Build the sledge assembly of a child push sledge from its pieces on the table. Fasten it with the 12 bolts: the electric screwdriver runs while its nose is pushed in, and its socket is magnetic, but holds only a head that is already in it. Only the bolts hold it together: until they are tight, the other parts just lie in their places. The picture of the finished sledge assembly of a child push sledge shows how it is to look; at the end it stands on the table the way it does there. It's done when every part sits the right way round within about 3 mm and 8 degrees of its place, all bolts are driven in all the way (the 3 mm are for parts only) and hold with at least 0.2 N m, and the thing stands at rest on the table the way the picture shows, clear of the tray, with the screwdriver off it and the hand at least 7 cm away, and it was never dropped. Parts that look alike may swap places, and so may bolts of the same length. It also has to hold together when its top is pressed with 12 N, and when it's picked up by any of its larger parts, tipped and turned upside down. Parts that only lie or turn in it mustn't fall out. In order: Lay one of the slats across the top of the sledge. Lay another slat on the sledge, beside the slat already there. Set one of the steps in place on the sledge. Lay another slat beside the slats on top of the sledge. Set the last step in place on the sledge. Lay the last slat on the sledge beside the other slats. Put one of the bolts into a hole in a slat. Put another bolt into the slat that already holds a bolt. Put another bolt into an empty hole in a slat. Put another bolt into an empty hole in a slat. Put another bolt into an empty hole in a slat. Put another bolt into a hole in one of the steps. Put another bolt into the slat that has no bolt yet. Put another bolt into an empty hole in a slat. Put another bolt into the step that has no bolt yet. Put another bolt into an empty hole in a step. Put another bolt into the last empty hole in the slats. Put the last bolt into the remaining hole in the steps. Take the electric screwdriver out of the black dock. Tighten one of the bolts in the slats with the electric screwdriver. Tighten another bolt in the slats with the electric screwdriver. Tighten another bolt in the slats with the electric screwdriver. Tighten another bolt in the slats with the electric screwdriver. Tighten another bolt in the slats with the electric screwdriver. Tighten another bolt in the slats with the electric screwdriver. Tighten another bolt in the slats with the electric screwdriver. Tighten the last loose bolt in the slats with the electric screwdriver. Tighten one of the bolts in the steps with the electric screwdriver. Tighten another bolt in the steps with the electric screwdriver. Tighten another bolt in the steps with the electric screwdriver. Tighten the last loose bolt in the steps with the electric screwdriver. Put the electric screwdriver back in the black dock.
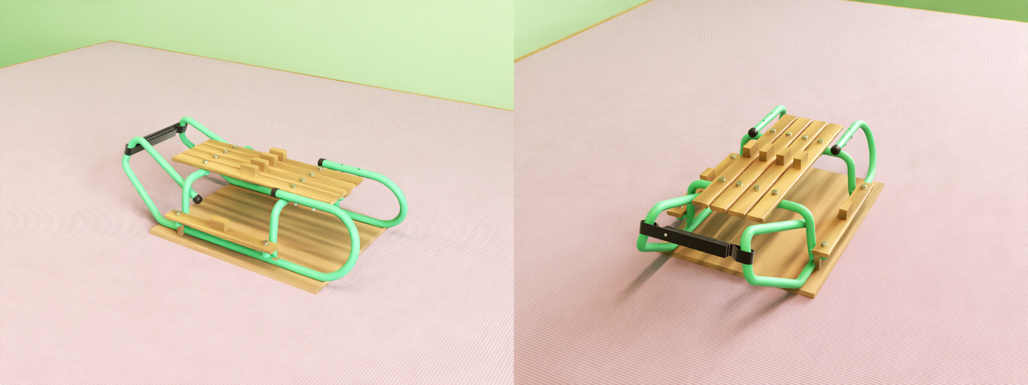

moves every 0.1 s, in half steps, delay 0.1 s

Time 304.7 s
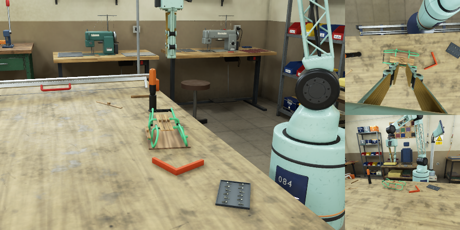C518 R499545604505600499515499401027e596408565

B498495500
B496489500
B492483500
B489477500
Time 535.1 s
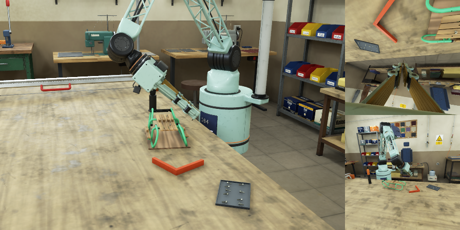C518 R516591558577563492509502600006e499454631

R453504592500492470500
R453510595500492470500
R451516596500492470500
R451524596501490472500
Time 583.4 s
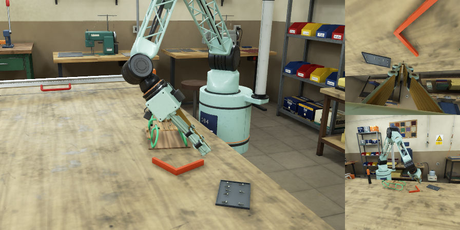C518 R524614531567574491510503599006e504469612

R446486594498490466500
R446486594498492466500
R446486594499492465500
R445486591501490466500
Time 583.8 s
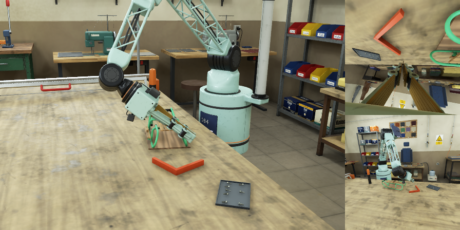C518 R512610551582557492507503600006e486475619

R445486591501490466500
R446486594501490466500
R447488595501490466500
R451488588500490467500
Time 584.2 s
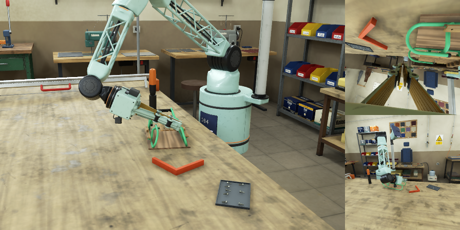C518 R502607568592539495504503600006e473483624

R456492582500490470500
R464498567500492476500
R472504550500492482500
R482510529501494487500
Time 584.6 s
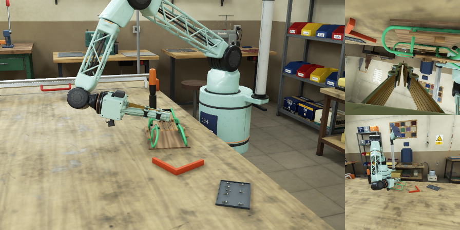C518 R491606587598519498501504600006e458495631

R492512515
hold
hold
R500500500
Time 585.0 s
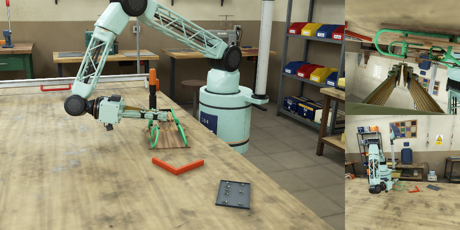C518 R490608590599515500499503600006e456498631

hold
hold
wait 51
R500504500
R499510499
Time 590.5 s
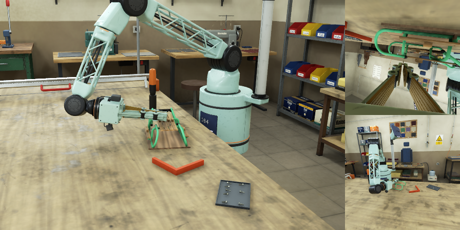C518 R490608590599515500499503600006e456498631

R499514499
R500512500
R500508500
R500504500500500500500
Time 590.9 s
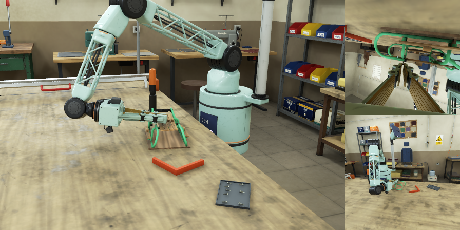C518 R490610589599515500499503600006e455501630

R500500500
hold
hold
hold
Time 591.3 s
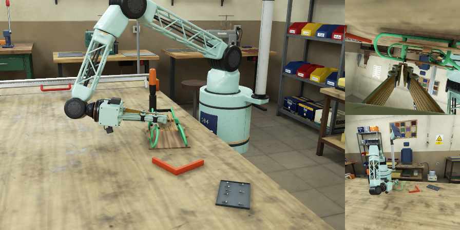C518 R489610589599515501499503600006e455501630

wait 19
R500502500500500497500
R500504500498500496500
R500506500498500496500
R500504500
R500504500
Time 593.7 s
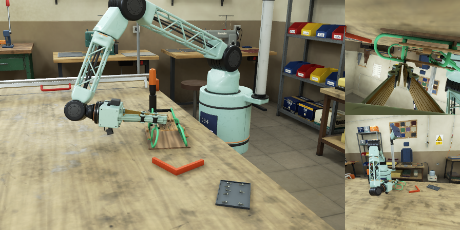C518 R490611589599512501499504600006e454503629

R500504500
hold
R500502500
R500504500
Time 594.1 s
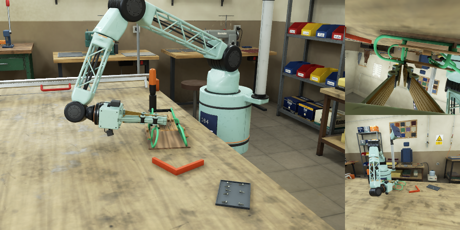C518 R489612589599512500499504600006e454504629

R500504500
R500504500499500501500
R500504500
R500504500
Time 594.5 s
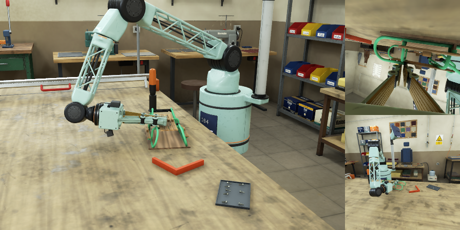C518 R490613589599513500499505600006e454504629

R500504500
hold
R500502500
R500502500501500501500
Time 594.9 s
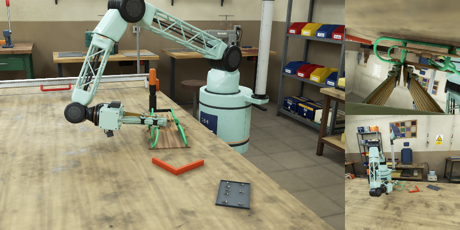C518 R490613589599513500499505600006e454504629

hold
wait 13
R500502500500500500514
R500502500500500500505
hold
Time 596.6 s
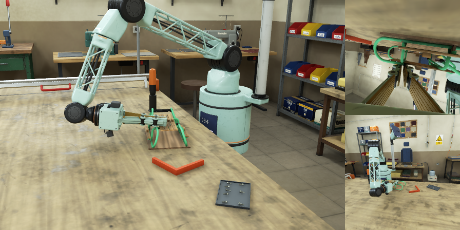C518 R489613589599513500499504600007e454504629

hold
hold
hold
hold
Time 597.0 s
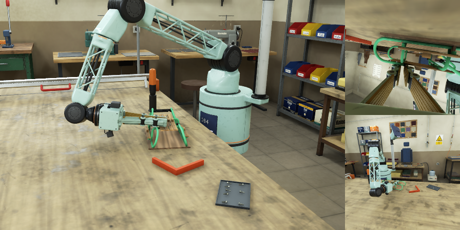C518 R490613589599513500499504600011e454504629

hold
hold
hold
hold
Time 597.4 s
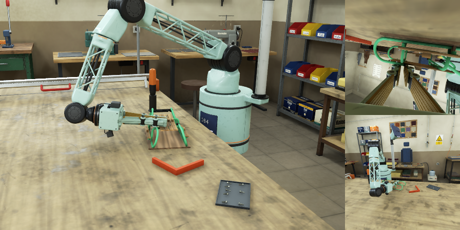C518 R490613589599513501499504600011e454504629

hold
hold
hold
hold
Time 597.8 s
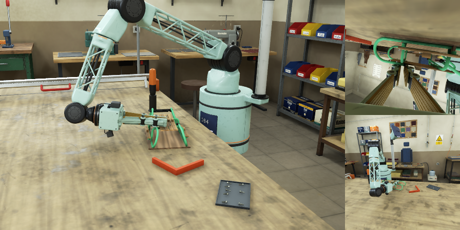C518 R490613589599513501499504600011e454504629

hold
hold
hold
hold
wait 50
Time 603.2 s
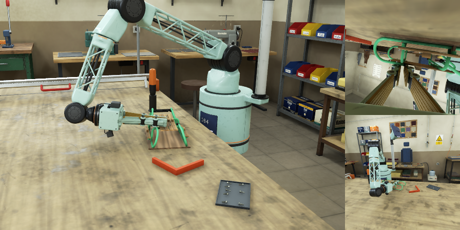C518 R490613589599513501499504600011e454504629

hold
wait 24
R500498500
R500494500
R500486500
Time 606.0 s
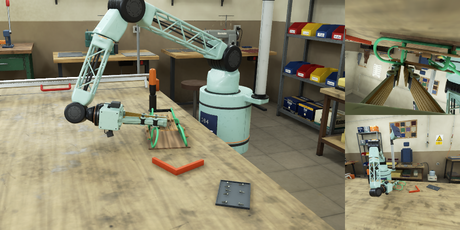C518 R490613589599513501499504600011e454504629

R503478494500500503500
R509472481500502506500
R522478455499504513500
R533490430501506520500
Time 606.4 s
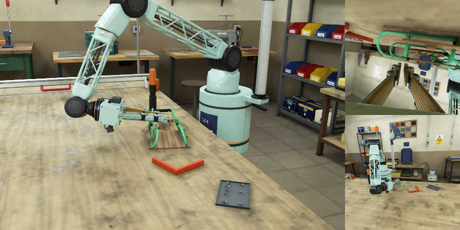C518 R491608586599516499500504600011e456500629

R542500411501508525500
R544508403500510527500
R544512400500512530500
R543514399502512531500
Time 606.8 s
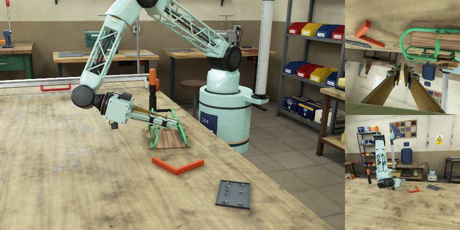C518 R500609567594533496503504600011e468490623

R546514401502512531500
R550514400502514531500
R551512404500516533500
R553512408502516534500
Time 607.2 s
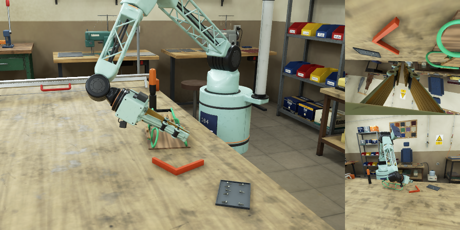C518 R512612543583555491510502600011e488479614

R555512409503514535500
R560514409503514538500
R566514414505516539500
R572514422505516539500
